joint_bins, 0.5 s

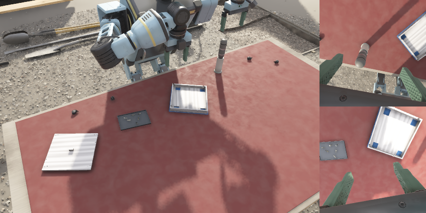R joints 127 29 -68 110 -75 111 -93, 427 -108 292, 2 1 -100, 4 100 1, 77. L joints 10 123 51 128 130 -89 59, 340 266 328, 1 0 -100, 0 -100 0, 110. Torso joints 365. Base. Camera 1199 -614 909, -63 35 -70, 48 88 1

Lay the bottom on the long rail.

178 202 72 140 149 106 138 64 129 128 130 126 130 126 128 255 124 128 128 128
